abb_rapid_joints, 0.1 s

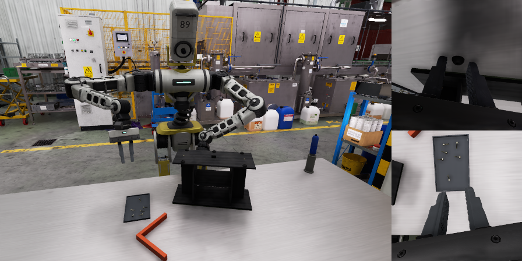R joints 85 72 -97 122 68 -65 -136, 426 -282 184, 34 6 -94, 18 -98 0, 24. L joints 72 22 -127 112 12 -55 -84, 364 16 16, 48 -31 -82, 55 84 0, 28. Torso joints 449. Base. Camera 1197 -186 570, -92 21 -34, 22 97 1
T_ROB_R: MoveAbsJ [84.6,72.4,-97.0,121.8,68.2,-65.3,-136.3], vmax, fine, tool0;
T_ROB_R: g_MoveTo 23.9;
T_ROB_L: MoveAbsJ [72.3,21.8,-127.1,111.6,11.9,-55.1,-84.1], vmax, fine, tool0;
T_ROB_L: g_MoveTo 28.0;
Set_torso [448.7];
Set_base [0.0,0.0,0.0];

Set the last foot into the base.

T_ROB_R: MoveAbsJ [84.6,72.4,-97.0,121.7,68.3,-65.3,-136.4], vmax, fine, tool0;
T_ROB_L: MoveAbsJ [72.0,21.6,-127.1,111.3,11.7,-55.1,-84.0], vmax, fine, tool0;
